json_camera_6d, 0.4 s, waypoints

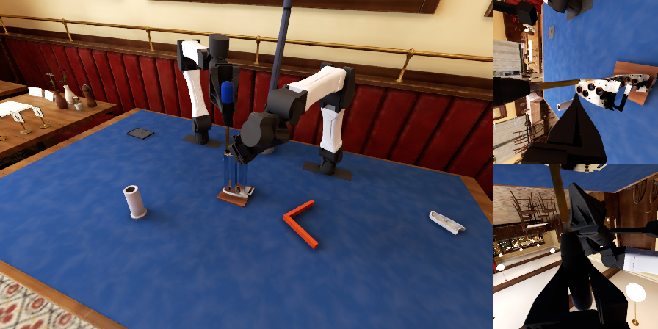R -54 -159 639, 24 70 -67, 96 -10 24, 34. L -32 -57 685, -72 22 66, 48 85 24, 0. Camera 560, 4 -81 -58
{"right": {"position": [-0.054, -0.159, 0.639], "rotation": [-0.100, 0.703, 0.704, 0.965, -0.105, 0.241], "gripper": 0.034}, "left": {"position": [-0.032, -0.057, 0.685], "rotation": [0.507, -0.483, 0.714, 0.475, 0.847, 0.236], "gripper": 0.000}}

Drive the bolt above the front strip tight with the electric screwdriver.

{"right": {"position": [-0.054, -0.159, 0.639], "rotation": [-0.100, 0.703, 0.704, 0.965, -0.105, 0.241], "gripper": 0.024}, "left": {"position": [-0.032, -0.057, 0.685], "rotation": [0.506, -0.484, 0.714, 0.476, 0.847, 0.236], "gripper": 0.000}}
